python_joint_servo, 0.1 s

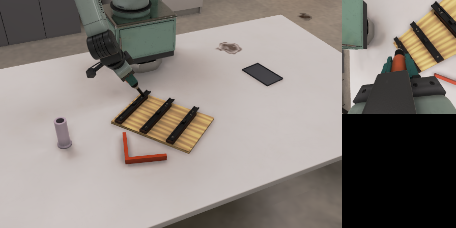R joints 55 51 34 108 -12 60 -114, 328 -161 156, -34 45 -82, 94 20 -28, 35. Camera 1382 -508 884, -70 34 -63, 42 91 2
arm.servo_j([0.957, 0.887, 0.585, 1.885, -0.202, 1.039, -1.985])
arm.gripper.move(0.035)

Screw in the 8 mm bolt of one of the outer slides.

arm.servo_j([0.957, 0.883, 0.585, 1.890, -0.204, 1.030, -1.984])
arm.gripper.move(0.000)
